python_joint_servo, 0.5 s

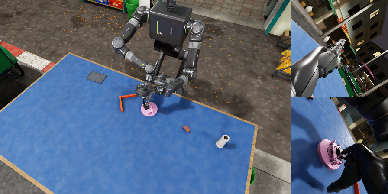R joints 77 11 -100 90 13 -63 67, 555 67 40, 40 -10 -91, 80 53 29, 70, tips 15 -10 123, 14 104 124, 6 44 74, -10 40 66, -22 39 59. L joints 37 11 -18 79 109 -38 14, 600 15 240, -5 -98 20, -99 3 -10, 0, tips 68 -95 78, 22 -48 88, 5 -44 84, -11 -38 77, -29 -44 73. Torso joints 251. Base. Camera 1198 391 1065, -52 -27 -81, -45 89 -1
right.servo_j([1.337, 0.200, -1.744, 1.572, 0.230, -1.098, 1.169])
right.gripper.move(0.070)
right.move_thumb(0.015, -0.010, 0.123)
right.move_index(0.014, 0.104, 0.124)
right.move_middle(0.006, 0.044, 0.074)
right.move_ring(-0.010, 0.040, 0.066)
right.move_little(-0.022, 0.039, 0.059)
left.servo_j([0.645, 0.197, -0.321, 1.379, 1.904, -0.663, 0.243])
left.gripper.move(0.000)
left.move_thumb(0.068, -0.095, 0.078)
left.move_index(0.022, -0.048, 0.088)
left.move_middle(0.005, -0.044, 0.084)
left.move_ring(-0.011, -0.038, 0.077)
left.move_little(-0.029, -0.044, 0.073)
torso.move(0.251)
base.move(0.000, 0.000, 0.000)

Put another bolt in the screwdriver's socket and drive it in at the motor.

right.servo_j([1.359, 0.204, -1.729, 1.591, 0.266, -1.115, 1.145])
right.gripper.move(0.068)
right.move_thumb(0.015, -0.011, 0.123)
right.move_index(0.016, 0.104, 0.124)
right.move_middle(0.006, 0.044, 0.075)
right.move_little(-0.021, 0.039, 0.059)
left.servo_j([0.669, 0.222, -0.346, 1.417, 1.871, -0.635, 0.321])
left.move_thumb(0.065, -0.096, 0.080)
left.move_index(0.022, -0.047, 0.084)
left.move_middle(0.005, -0.044, 0.080)
left.move_ring(-0.011, -0.038, 0.072)
left.move_little(-0.029, -0.044, 0.072)
